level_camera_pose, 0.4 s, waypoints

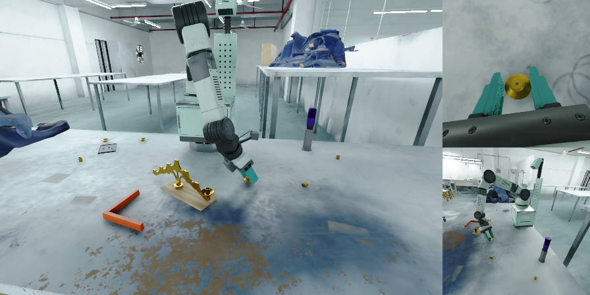R 100 370 670, 48 83 27, 49 0 -87, 41. Camera 401, 0 36 93, 100 0 0
R525592417548583527549500413041

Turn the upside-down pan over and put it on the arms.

R526591418525596515549501413040
